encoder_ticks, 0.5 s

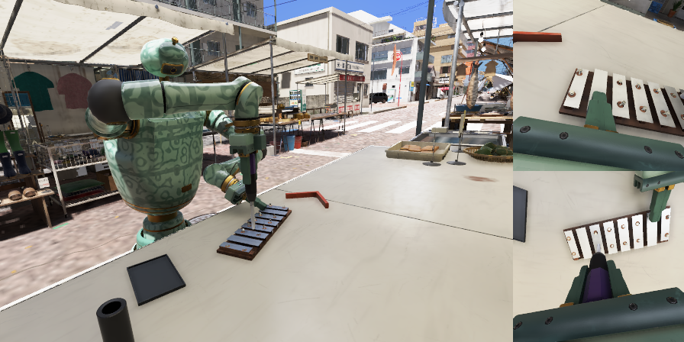R joints 115 37 -98 92 134 -108 87, 556 -194 183, 0 0 -100, -2 100 0, 29. L joints 70 7 -99 104 35 -121 -39, 511 -34 33, 88 0 -47, 0 -100 1, 0. Torso joints 223. Base. Camera 874 -787 374, -43 87 -25, 90 44 -5
3354,2474,937,3090,3572,815,3037,29,2841,2129,920,3236,2448,667,1600,0,223,0,0,2048

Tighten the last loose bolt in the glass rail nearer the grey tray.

3367,2506,926,3163,3574,826,3087,18,2841,2131,915,3225,2459,687,1594,0,223,0,0,2048
